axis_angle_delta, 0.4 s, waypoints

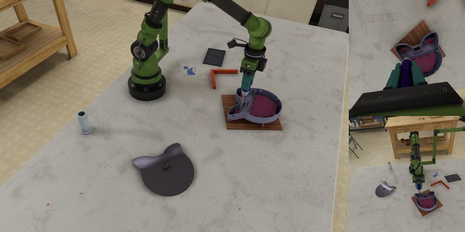R 427 9 178, 1 0 -100, 7 100 1, 28. Camera 542 -841 811, -31 64 -70, 90 44 1

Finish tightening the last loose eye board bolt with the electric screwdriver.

position: 0.0 0.0 -1.0; rotation: -0.50 0.87 -0.01 0.9; gripper: 0.0
